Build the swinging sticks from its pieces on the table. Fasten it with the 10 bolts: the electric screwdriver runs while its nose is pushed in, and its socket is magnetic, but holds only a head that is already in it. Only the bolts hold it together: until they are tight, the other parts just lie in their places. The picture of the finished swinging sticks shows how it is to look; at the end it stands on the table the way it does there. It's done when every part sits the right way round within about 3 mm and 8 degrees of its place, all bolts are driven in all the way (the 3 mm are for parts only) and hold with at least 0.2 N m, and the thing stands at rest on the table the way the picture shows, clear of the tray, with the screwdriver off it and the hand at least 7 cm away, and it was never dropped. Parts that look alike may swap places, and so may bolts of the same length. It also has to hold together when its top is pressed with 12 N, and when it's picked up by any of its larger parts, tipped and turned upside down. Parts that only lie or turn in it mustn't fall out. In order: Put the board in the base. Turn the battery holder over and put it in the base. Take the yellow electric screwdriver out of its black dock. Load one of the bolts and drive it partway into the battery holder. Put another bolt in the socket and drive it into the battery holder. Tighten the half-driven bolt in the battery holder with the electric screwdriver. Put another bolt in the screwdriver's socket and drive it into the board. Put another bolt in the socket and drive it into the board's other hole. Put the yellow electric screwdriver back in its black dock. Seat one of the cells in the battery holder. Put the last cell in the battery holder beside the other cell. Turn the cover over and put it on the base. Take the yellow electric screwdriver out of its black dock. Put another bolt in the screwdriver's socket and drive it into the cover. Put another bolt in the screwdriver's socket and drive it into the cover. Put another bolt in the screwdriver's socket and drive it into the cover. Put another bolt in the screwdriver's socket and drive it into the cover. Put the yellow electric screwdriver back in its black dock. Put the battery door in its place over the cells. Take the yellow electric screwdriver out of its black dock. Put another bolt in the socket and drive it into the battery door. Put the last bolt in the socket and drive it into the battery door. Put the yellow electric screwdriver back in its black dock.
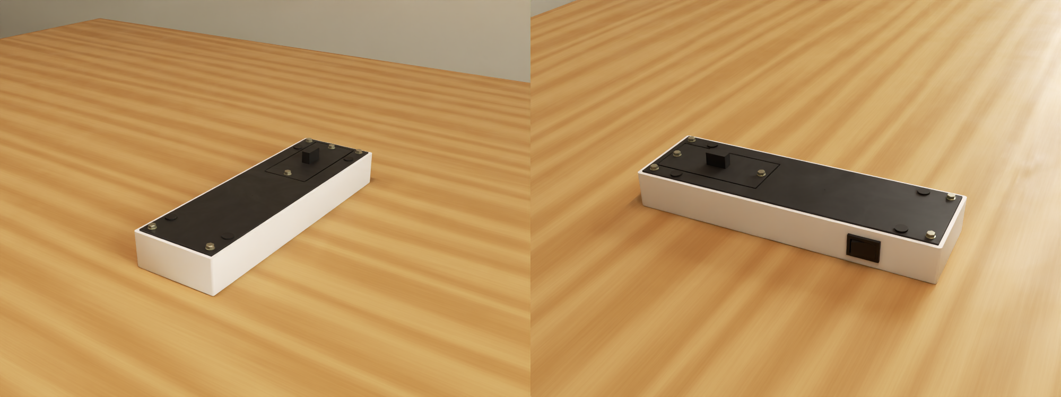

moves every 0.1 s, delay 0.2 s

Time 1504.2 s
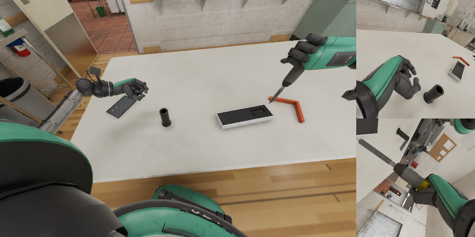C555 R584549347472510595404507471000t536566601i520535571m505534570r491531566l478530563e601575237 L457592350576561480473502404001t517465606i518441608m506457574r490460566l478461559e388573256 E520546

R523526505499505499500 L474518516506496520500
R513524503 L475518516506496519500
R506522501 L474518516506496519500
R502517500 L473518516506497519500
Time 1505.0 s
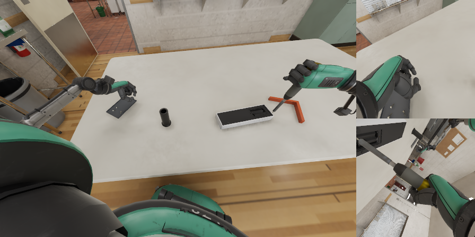C555 R599568351481511598402508480000t536566601i520535571m506534570r491531566l478530563e600577236 L434609364535594498480505402001t517465606i518441608m506457574r490460566l478461559e382562262 E520546

L478515514505497516500
L483512511504497513500
L488508507503498509500
L494504504502499505500
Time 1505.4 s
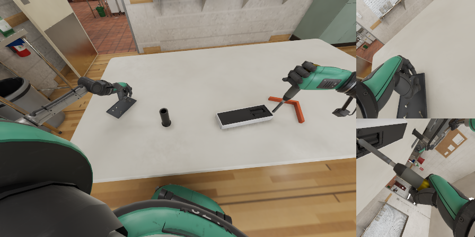C555 R599569351481511598402508480000t536566601i520535571m506534570r491531566l478530563e600577236 L423616370510599506483508402001t517465606i518441608m506457574r490460566l478461559e382559266 E520546

L498502501
hold
hold
Rr499512486
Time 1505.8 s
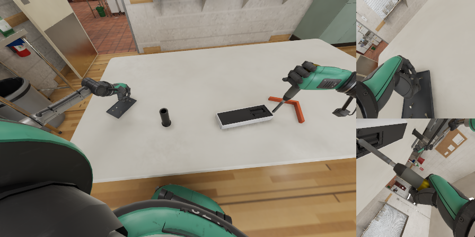C555 R599569351481511598402508480000t536566601i520535571m506534570r491531566l478530563e600577236 L420618373502600509484509402001t517465606i518441608m506457574r490460566l478461559e383559267 E520546

hold
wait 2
Rm499511487
hold
hold
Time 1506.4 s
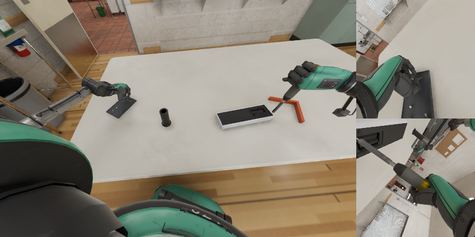C555 R599569351481511598402508480000t536566601i520535571m506534570r491531566l478530563e600577236 L420618373502600509484509402001t517465606i518441608m506457574r490460566l478461559e383559267 E520546

hold
Ri502510487m500511487
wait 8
Rr498511485
hold
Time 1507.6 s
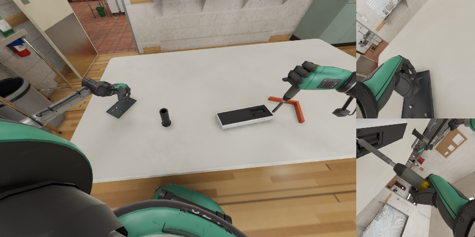C555 R599569351481511598402508480000t536566601i520535571m506534570r491531566l478530563e600577236 L420618373502600509484509402001t517465606i518441608m506457574r490460566l478461559e383559267 E520546

Rt497506497
hold
hold
hold
Ri501509486
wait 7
